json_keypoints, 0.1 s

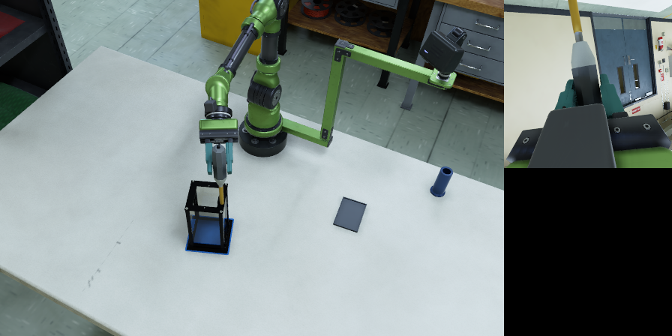R 450 96 359, 78 46 -43, -50 87 0, 37. Camera 1149 536 1326, -58 -29 -76, -46 89 1
{"arm": {"points": [355.8, 41.6, 410.4, 463.9, 71.7, 359.3, 435.5, 120.8, 359.5]}}

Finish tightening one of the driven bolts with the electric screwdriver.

{"arm": {"points": [321.2, 25.7, 413.3, 426.8, 60.1, 362.3, 403.4, 100.6, 362.5]}}
